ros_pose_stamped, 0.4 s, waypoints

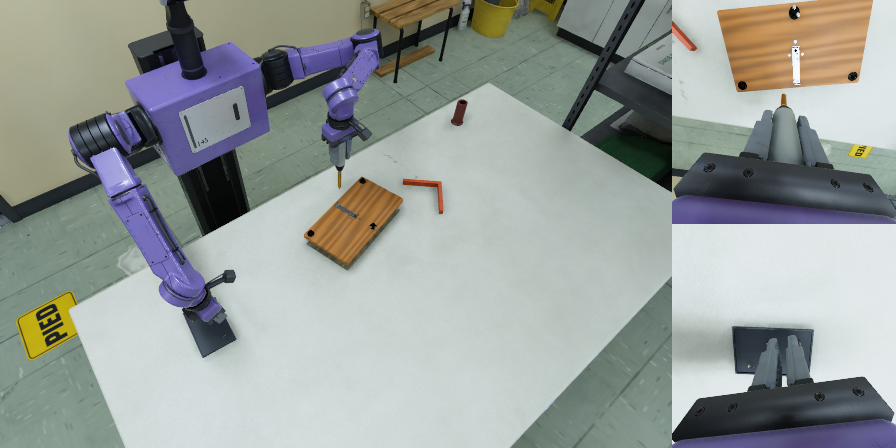R 538 -280 80, -2 20 -98, 99 10 0, 13. L 400 234 229, 1 0 -100, -2 -100 0, 32. Base. Camera 1097 -345 1088, -47 38 -79, 63 78 0
right_pose: {position: {x: 0.5381, y: -0.2803, z: 0.0804}, orientation: {x: -0.667, y: -0.738, z: -0.065, w: 0.074}}
right_gripper: {position: 0.0125}
left_pose: {position: {x: 0.4001, y: 0.2345, z: 0.2287}, orientation: {x: 1.000, y: -0.010, z: 0.007, w: 0.002}}
left_gripper: {position: 0.0318}
base: {forward: 0.0000, left: 0.0000, turn_left: 0.000}

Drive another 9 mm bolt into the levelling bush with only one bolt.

right_pose: {position: {x: 0.5607, y: -0.3040, z: 0.0460}, orientation: {x: -0.663, y: -0.749, z: 0.001, w: -0.001}}
left_pose: {position: {x: 0.4028, y: 0.3248, z: 0.2164}, orientation: {x: 1.000, y: -0.009, z: 0.007, w: -0.001}}
left_gripper: {position: 0.0000}
base: {forward: 0.0002, left: 0.0000, turn_left: 0.000}
